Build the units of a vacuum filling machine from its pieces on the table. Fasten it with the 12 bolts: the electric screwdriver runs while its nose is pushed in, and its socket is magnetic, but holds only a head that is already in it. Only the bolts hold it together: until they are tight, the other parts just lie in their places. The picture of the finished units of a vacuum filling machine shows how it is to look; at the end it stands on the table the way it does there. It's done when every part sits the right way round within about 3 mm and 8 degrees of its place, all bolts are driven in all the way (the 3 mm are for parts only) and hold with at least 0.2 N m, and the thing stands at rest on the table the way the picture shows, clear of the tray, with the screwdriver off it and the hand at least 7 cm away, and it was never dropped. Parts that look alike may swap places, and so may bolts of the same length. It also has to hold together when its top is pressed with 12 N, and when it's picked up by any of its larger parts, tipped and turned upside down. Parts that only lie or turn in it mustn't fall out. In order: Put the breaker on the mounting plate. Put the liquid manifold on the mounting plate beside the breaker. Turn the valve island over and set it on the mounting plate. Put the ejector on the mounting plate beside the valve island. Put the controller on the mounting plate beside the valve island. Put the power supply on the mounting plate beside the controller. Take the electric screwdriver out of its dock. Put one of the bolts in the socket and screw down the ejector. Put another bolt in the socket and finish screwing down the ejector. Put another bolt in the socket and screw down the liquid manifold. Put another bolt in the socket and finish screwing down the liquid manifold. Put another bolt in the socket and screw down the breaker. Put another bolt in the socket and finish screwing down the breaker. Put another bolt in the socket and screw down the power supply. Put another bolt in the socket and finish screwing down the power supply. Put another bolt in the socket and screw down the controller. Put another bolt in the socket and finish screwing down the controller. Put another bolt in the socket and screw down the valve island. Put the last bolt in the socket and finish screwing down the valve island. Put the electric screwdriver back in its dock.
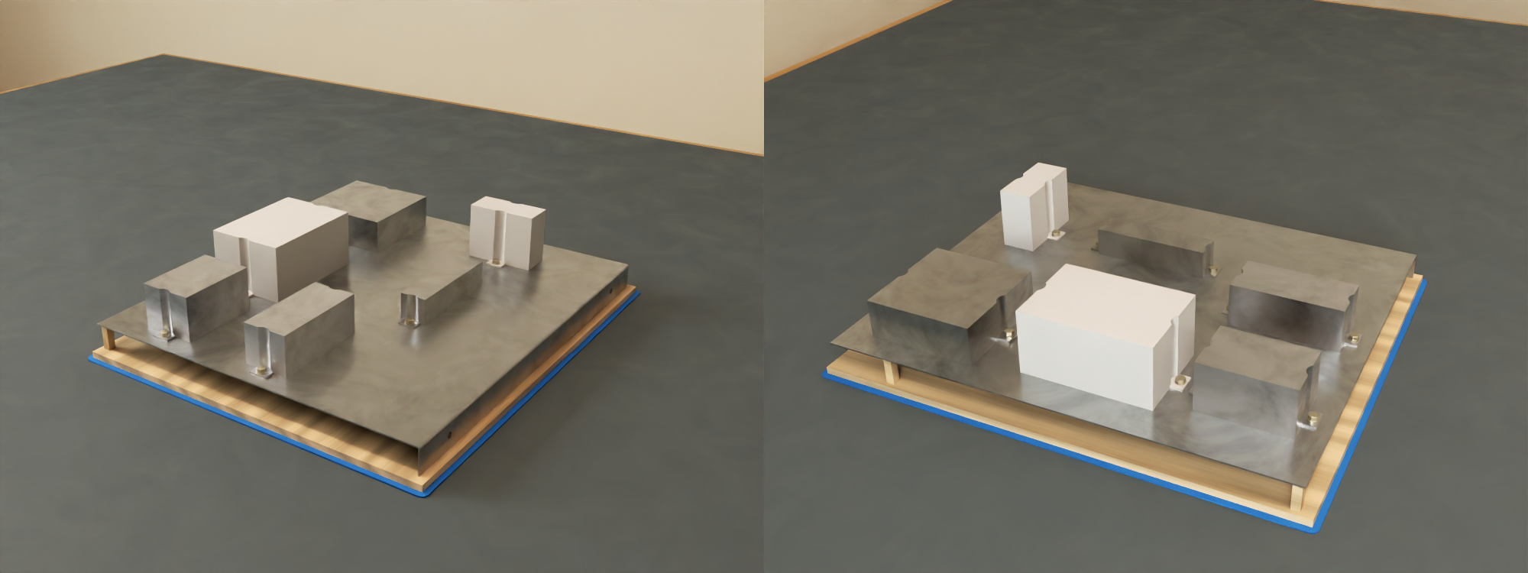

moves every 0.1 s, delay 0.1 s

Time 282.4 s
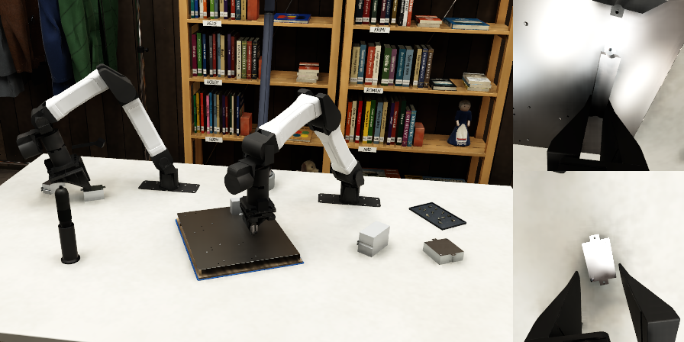C524 R372691642528596508532499405056 L502694583500600501596500528019

L499501502
L499501502
L499501502
L499500502501499501500
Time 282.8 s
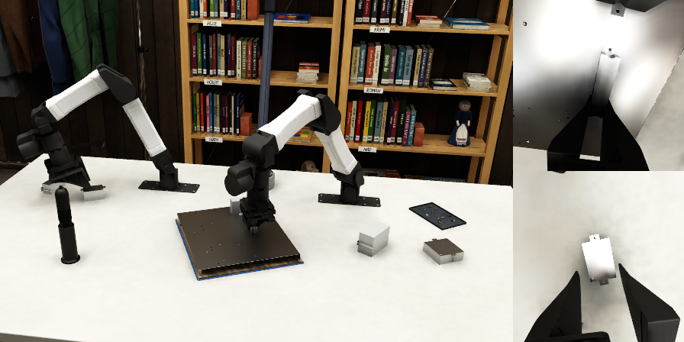C524 R372691642528596508532499405056 L502695583499600502596500527019

L499500501501497501500
hold
L499500501500499500500
L499500501500501500500
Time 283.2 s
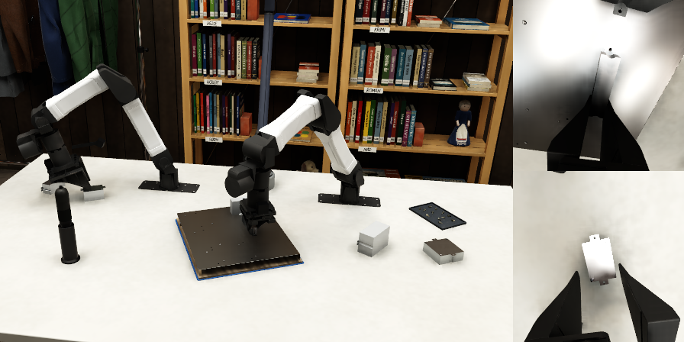C524 R372691642528596508532499405056 L502695583499600502596500528019

L499500500500503500500
L499500500500504500500
L499499499499504500500
L500499499499502500500
L501499498499499500500
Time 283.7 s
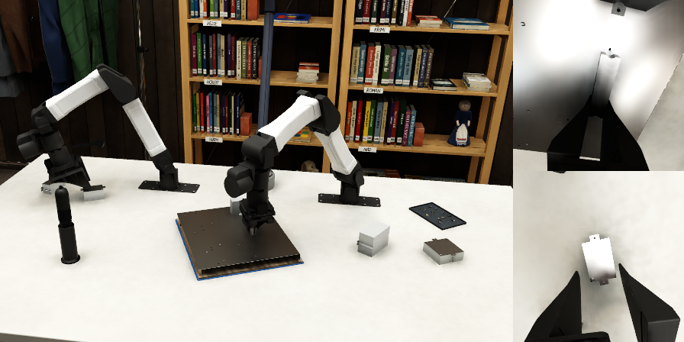C524 R372691642528596508532499405056 L502695583500600502597500526019

L501500498499497501500
L501500499500497501500
L500501500500499500500
L499501500500501500500
L499501500499502500500
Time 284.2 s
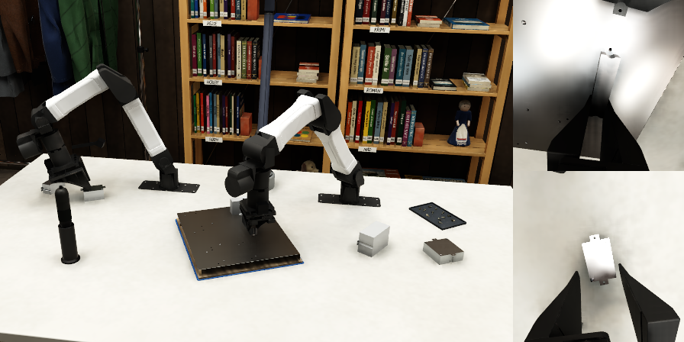C524 R372691642528596508532499405056 L502695582499600501596501528019

hold
hold
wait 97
L500501499500501500515
L500500500500500500510
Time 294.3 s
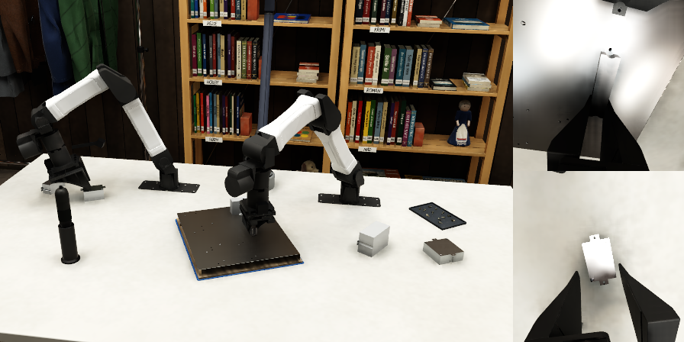C524 R372691642528596508532499405056 L502695583499600501596501527020

hold
L500500500
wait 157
R500501500
R501502499
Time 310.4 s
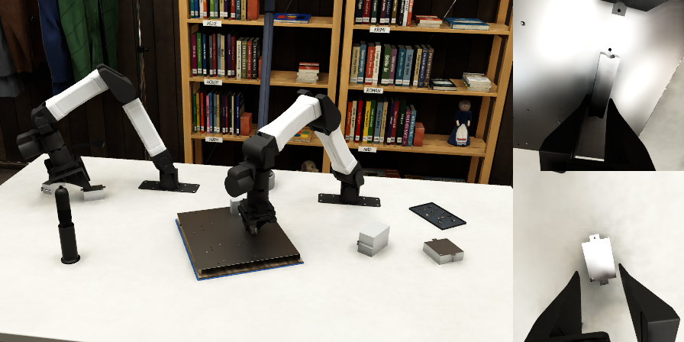C524 R372691642528596508532499405056 L502695583499600501596501527029

R502504499
R504507500
R504510500
R504512501
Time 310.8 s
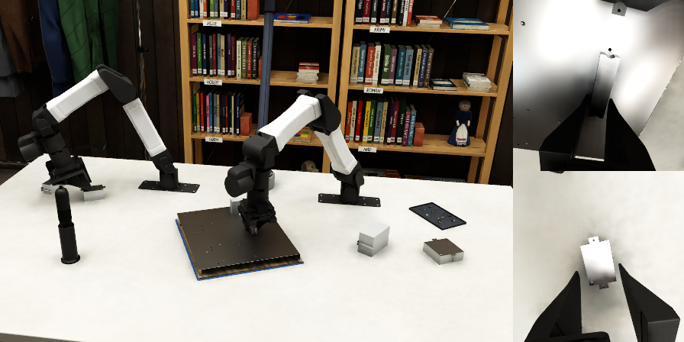C524 R373694642528596508532499405056 L502695583499600501596501527029

R504513501
R504513501
R503511500
R503509500
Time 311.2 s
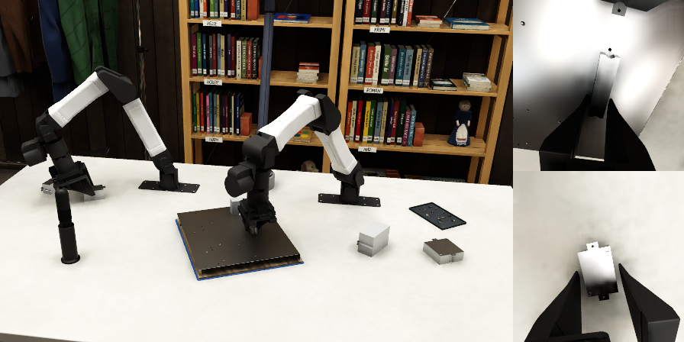C524 R375698643528596508532499405056 L502695583499600501596501527029

R502508500
hold
R501503500
hold
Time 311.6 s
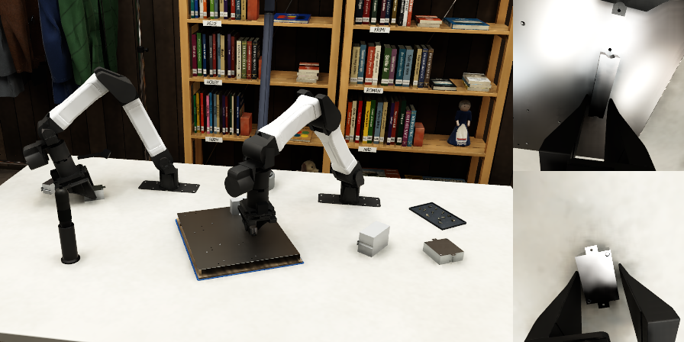C524 R375700643528596508532499405056 L502695583499600501596501527029

R500501500501500500500
R499501499500500500460
R500500499500500500460
R500500500500500500460
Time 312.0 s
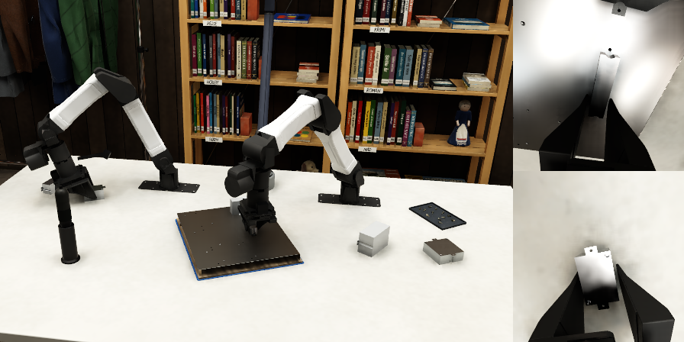C524 R375701643528596509532499405040 L502695583499600501596501527029

R500500500500500500490
R500500499500500500490
R500500500500500500490
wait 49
R502496501500500499500 L500497500
R503491502 L501493500
R503483501 L501486500
R503477498500499499500 L500479500
